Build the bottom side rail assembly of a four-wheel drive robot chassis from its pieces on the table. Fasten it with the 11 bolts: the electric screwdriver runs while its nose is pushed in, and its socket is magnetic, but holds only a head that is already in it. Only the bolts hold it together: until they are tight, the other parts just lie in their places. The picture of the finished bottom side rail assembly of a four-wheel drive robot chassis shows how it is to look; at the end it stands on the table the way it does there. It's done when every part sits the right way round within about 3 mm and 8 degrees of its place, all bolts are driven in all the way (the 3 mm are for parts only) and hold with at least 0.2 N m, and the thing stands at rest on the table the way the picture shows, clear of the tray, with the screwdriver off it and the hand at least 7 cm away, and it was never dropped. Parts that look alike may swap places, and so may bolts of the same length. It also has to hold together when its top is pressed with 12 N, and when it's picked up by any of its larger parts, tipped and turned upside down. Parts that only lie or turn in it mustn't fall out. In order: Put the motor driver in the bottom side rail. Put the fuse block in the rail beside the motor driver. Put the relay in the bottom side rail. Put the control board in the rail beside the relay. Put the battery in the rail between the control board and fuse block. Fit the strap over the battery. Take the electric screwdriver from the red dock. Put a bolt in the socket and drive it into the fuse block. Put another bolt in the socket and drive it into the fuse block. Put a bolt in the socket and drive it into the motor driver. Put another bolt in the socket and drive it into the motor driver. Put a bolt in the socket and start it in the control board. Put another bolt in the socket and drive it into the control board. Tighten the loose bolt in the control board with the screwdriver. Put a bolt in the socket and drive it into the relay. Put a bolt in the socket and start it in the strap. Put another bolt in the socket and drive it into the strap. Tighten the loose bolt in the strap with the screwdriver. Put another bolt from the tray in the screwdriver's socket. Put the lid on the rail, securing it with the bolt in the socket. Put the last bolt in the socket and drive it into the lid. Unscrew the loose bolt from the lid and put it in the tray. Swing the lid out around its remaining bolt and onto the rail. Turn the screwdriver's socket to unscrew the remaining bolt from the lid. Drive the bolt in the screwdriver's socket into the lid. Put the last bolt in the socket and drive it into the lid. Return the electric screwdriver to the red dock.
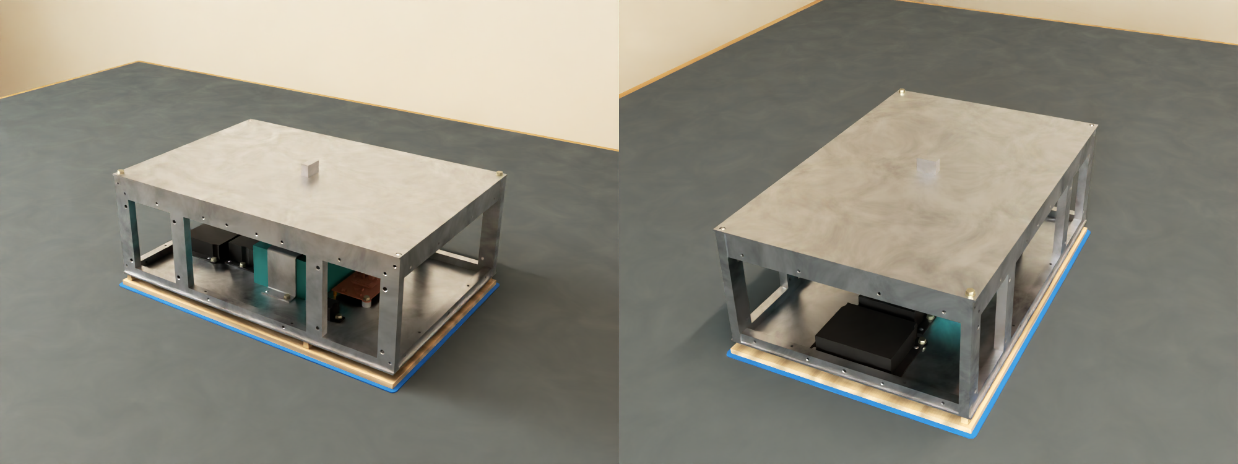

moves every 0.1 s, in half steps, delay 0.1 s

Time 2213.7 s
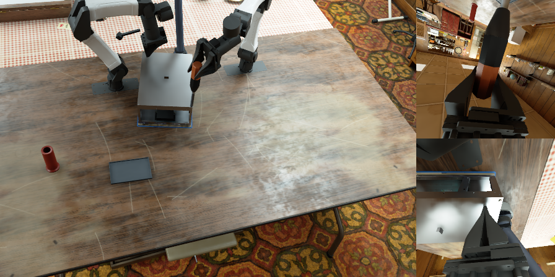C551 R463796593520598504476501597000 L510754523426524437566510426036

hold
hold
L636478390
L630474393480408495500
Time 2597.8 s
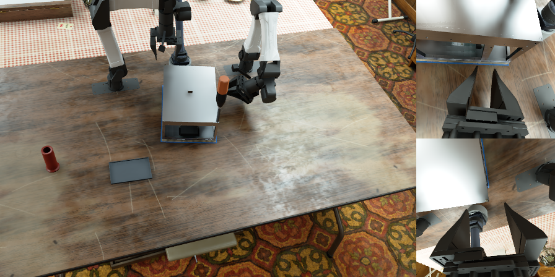C551 R483788582502600500400502494075 L543809567429570510511498599033

R498500499500560500500
R498500499498568499500
R498500499498570499500
R500500500500500500500
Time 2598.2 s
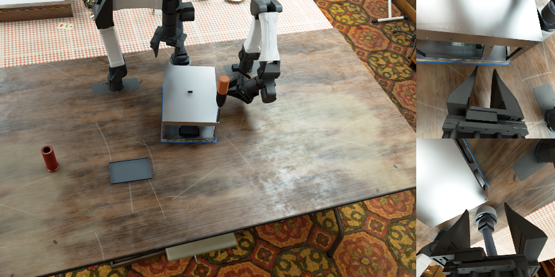C551 R482788582502600499405503531075 L543809567429570510511498599033

hold
hold
hold
hold
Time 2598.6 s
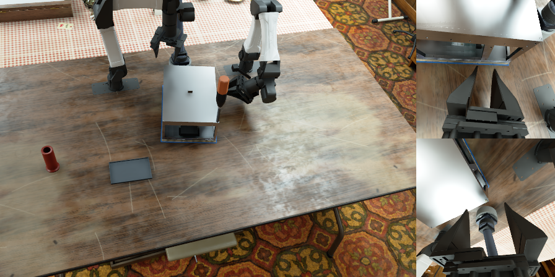C551 R483788582502600499403503526075 L543809567429570510511498599033

hold
R500500500500490500500
R500500500500474500500
R502500501500462500500
R500500500500456500500
R500500500502456501500
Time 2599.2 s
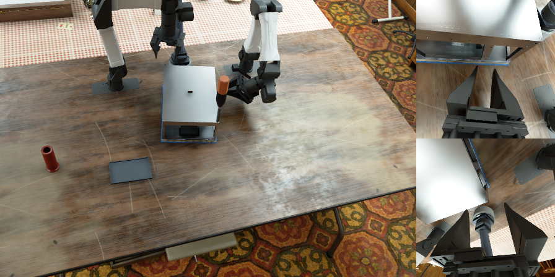C551 R483788582502600499401503513075 L543809567429570510511498599033

R500502500502456501500
R499502502500466500500
R498500499500482500500
R498500499500494500500
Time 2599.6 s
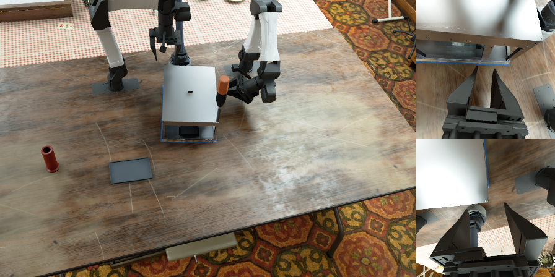C551 R483788582502600500401502486075 L543809567429570510511498599033

hold
hold
R499504502
R500508500
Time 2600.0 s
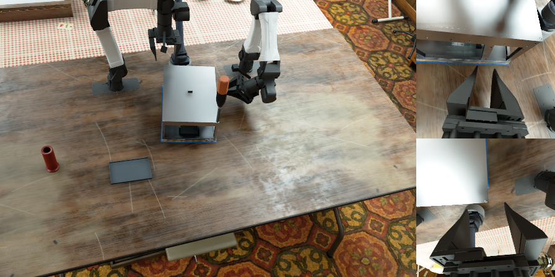C551 R483788582502600500402502483075 L543809567429570510511498599033

R500512500
R500514500
R500514500
R499512502
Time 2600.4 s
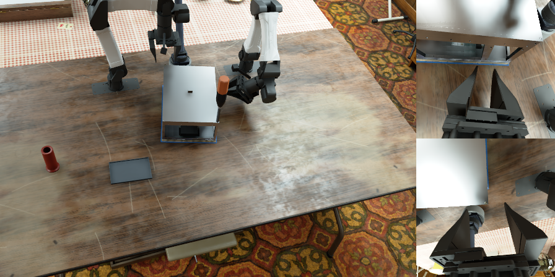C551 R482790582502600500402502483075 L543809567429570510511498599033

R500512500
R500514500
R500512500
R498512499
